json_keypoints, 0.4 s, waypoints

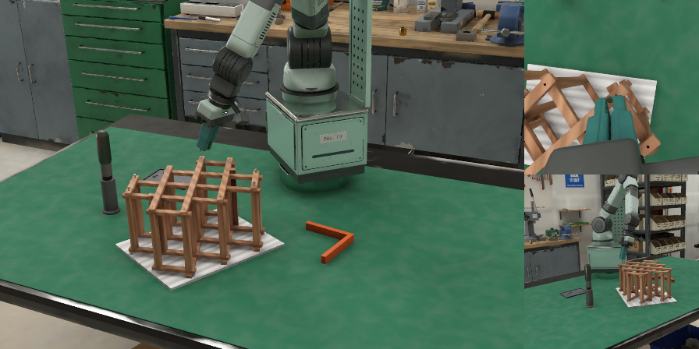R 345 142 213, 30 -25 -92, -80 -59 -10, 6. Camera 739 1894 896, -27 -88 -40, -95 31 -3
{"arm": {"points": [309.2, 172.3, 323.3, 355.5, 149.9, 214.1, 334.9, 134.7, 211.5]}}

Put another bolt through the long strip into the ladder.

{"arm": {"points": [308.7, 170.0, 312.6, 352.1, 147.3, 202.6, 336.0, 135.6, 200.5]}}
